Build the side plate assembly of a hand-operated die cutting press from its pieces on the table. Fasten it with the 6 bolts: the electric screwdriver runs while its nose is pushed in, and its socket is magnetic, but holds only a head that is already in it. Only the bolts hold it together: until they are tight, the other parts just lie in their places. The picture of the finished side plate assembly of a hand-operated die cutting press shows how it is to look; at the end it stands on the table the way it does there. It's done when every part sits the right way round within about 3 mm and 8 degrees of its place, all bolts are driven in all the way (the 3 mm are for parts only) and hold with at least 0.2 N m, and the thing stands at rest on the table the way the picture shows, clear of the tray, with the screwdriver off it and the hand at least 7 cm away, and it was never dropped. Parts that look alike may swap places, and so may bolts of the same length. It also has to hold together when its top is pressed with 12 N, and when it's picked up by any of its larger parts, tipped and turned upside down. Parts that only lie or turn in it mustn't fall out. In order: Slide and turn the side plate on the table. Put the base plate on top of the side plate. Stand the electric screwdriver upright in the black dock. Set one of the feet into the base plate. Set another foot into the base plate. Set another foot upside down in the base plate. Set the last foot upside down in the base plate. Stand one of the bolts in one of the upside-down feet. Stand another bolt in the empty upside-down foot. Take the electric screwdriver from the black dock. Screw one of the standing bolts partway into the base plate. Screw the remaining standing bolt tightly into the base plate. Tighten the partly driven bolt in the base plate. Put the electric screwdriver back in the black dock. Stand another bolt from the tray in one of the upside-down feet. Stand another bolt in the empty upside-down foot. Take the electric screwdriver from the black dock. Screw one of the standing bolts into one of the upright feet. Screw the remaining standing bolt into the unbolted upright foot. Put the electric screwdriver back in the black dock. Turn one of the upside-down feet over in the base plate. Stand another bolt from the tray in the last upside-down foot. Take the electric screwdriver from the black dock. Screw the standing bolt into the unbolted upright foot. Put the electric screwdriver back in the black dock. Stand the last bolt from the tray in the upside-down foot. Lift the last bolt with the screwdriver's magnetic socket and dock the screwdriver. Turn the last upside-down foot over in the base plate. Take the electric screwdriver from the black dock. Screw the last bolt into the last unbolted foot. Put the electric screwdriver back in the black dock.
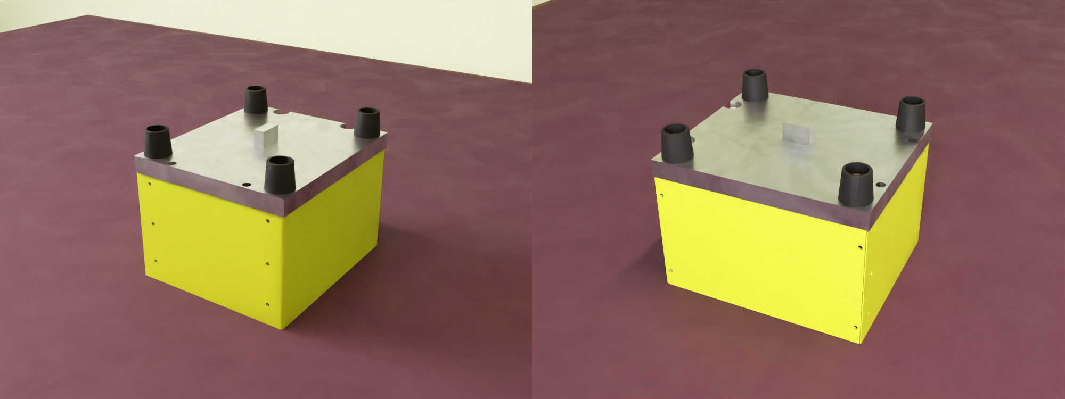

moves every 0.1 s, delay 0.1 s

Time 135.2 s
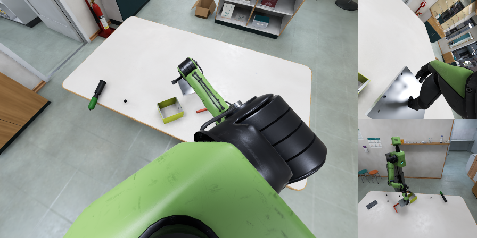C567 R516658382536593505467507594056t516511624i524584626m507581625r490543555e552624299 E465566

B444500499
B443500499
B447500500
B455500500
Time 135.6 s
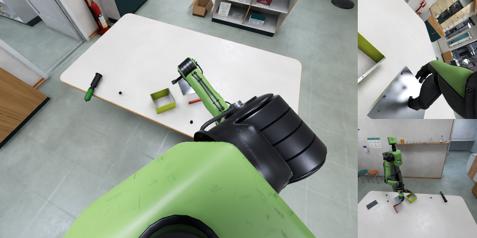C566 R515657383535593506467507594056t516511624i524584626m507581625r490543555e551624301 E465566

B467500500
B484500500
R496499502 B497500506
R489500504499498500500 B503500518
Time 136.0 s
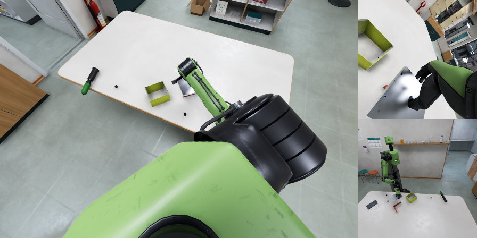C566 R515657383535593506467506594056t516511624i524584626m507581625r490543555e550624302 E465566

R479499503498496501500 B505500534
R472497500498494502500 B506500548
R469495499499493502500t500527495 B508500559
R471497499499493502500 B509501567
